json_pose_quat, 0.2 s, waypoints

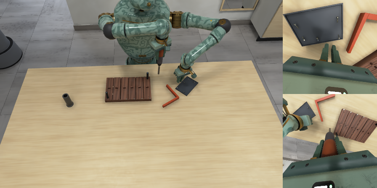R 453 101 289, 0 0 -100, 50 -87 0, 34. L 445 250 41, -1 -12 -99, 43 -90 10, 11. Base. Camera 1361 -21 1190, -58 0 -82, 2 100 -1
{"right": {"position": [0.453, 0.101, 0.289], "rotation": [0.002, 0.966, 0.259, -0.002], "gripper": 0.034}, "left": {"position": [0.445, 0.250, 0.041], "rotation": [0.056, 0.974, 0.221, -0.016], "gripper": 0.011}, "base": [0.000, 0.000, 0.000]}

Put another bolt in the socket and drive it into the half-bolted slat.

{"right": {"position": [0.442, 0.116, 0.296], "rotation": [0.000, 0.966, 0.259, 0.000], "gripper": 0.000}, "left": {"position": [0.431, 0.277, 0.039], "rotation": [0.009, 0.944, 0.331, -0.003]}}
